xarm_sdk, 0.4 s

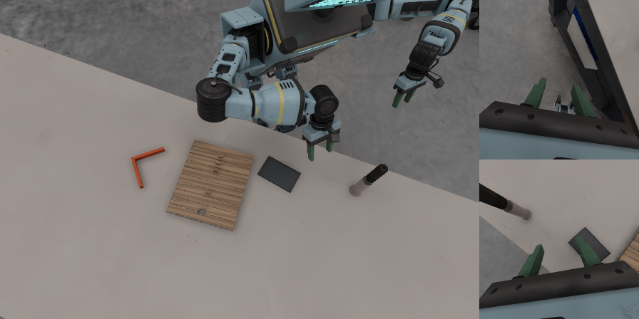R 514 -161 962, 38 5 -92, 7 -100 -3, 62. L 434 270 926, 24 2 -97, 5 -100 0, 49. Base. Camera 788 -620 1811, -38 21 -90, 41 91 5
right.set_servo_cartesian([513.8, -161.0, 962.3, -178.1, -22.4, 3.1])
right.set_gripper_position(481)
left.set_servo_cartesian([434.1, 269.9, 926.5, -179.8, -13.9, 3.0])
left.set_gripper_position(382)
base.move(0.0, 0.0, 0.0)

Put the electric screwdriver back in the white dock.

right.set_servo_cartesian([459.7, -236.6, 938.6, -178.7, -16.5, -4.2])
left.set_servo_cartesian([434.1, 270.2, 926.5, -179.8, -13.9, 3.0])
base.move(0.0, -0.1, 0.0)
